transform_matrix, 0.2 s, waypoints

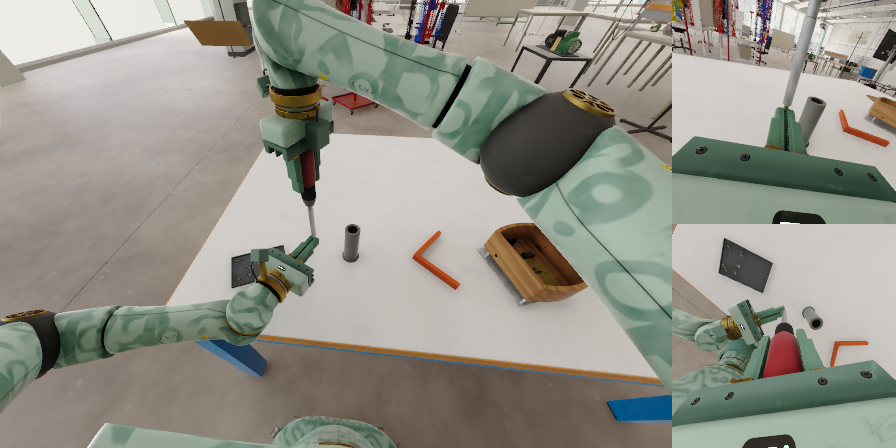R 505 95 1050, 1 0 -100, 87 -50 0, 35. L 496 95 874, 91 -42 -7, -42 -91 1, 2. Base. Head 6 48. Camera 175 8 1299, 67 6 -74, 10 -100 0
right matrix: 0.497 0.868 0.007 0.505 0.868 -0.497 0.004 0.095 0.008 0.004 -1.000 1.050; gripper: 0.035
left matrix: 0.067 -0.418 0.906 0.496 -0.024 -0.908 -0.418 0.095 0.997 0.006 -0.071 0.874; gripper: 0.002
base: 0.000 0.000 0.000
head: 0.096 0.833

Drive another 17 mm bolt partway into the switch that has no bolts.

right matrix: 0.497 0.868 0.007 0.505 0.868 -0.497 0.004 0.094 0.007 0.004 -1.000 1.049; gripper: 0.024
left gripper: 0.005
